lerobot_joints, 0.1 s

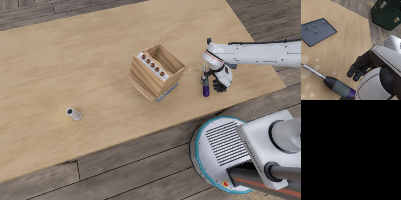R joints -38 23 104 -42 92 130, 469 231 64, 10 14 -98, -38 -91 -17, 56, tips 21 28 177, 30 105 178, 6 105 178, -18 106 172, -39 109 155. Torso joints 415. Base. Camera 198 706 838, 32 -14 -94, -32 -95 3
{"j1.pos": -37.9, "j2.pos": 22.6, "j3.pos": 104.0, "j4.pos": -42.2, "j5.pos": 92.0, "j6.pos": 130.1, "grip.pos": 41, "thumb_x.pos": 21.4, "thumb_y.pos": 28.2, "thumb_z.pos": 176.9, "index_x.pos": 29.6, "index_y.pos": 104.8, "index_z.pos": 178.0, "middle_x.pos": 5.5, "middle_y.pos": 105.4, "middle_z.pos": 178.0, "ring_x.pos": -17.9, "ring_y.pos": 105.8, "ring_z.pos": 172.5, "little_x.pos": -39.1, "little_y.pos": 109.1, "little_z.pos": 155.0, "t1.pos": 415.0, "forward.pos": 0.0, "left.pos": 0.0, "turn_left.pos": 0.0}

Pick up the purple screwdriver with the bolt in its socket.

{"j1.pos": -38.1, "j2.pos": 25.0, "j3.pos": 104.3, "j4.pos": -41.0, "j5.pos": 88.7, "j6.pos": 132.2, "grip.pos": 41, "thumb_x.pos": 21.4, "thumb_y.pos": 27.9, "thumb_z.pos": 177.2, "index_x.pos": 29.6, "index_y.pos": 105.0, "index_z.pos": 178.1, "middle_x.pos": 5.5, "middle_y.pos": 105.5, "middle_z.pos": 178.1, "ring_x.pos": -17.9, "ring_y.pos": 105.6, "ring_z.pos": 172.5, "little_x.pos": -39.0, "little_y.pos": 109.0, "little_z.pos": 155.0, "t1.pos": 415.0, "forward.pos": 0.0, "left.pos": 0.0, "turn_left.pos": 0.0}
